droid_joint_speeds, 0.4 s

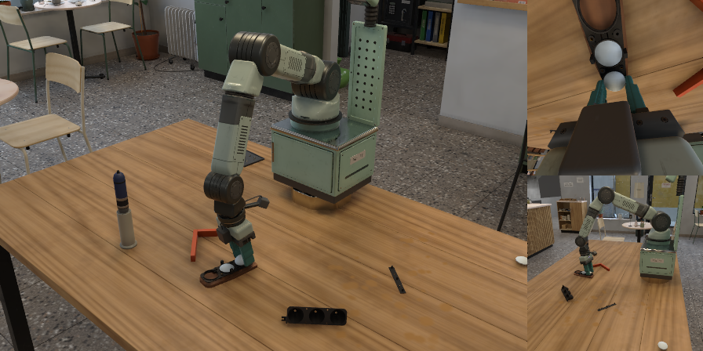R joints -12 60 2 96 5 36 18, 441 93 35, -22 4 -98, -17 -99 0, 36. Camera 1294 985 883, -65 -62 -45, -69 73 -1

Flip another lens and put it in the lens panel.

[-0.09, -0.07, -0.07, 0.19, -0.02, -0.34, 0.06, 0.64]
